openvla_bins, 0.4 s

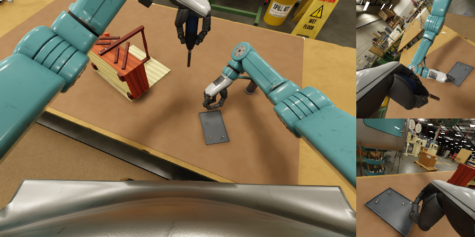R 144 -38 632, 6 77 63, -97 19 -15, 0, tips 18 40 105, 19 53 106, 7 45 63. L 45 -237 457, 3 42 91, -100 1 3, 25, tips 18 -18 124, 24 -59 125, 6 -57 125. Base. Camera 1356, 0 -46 -89

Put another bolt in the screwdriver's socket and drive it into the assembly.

122 114 116 105 155 173 0 128 128 128 128 128 128 128 128 128 128 128 128 128 128 128 26 128 128 128 128 128 128 128 128 128 128 128 128
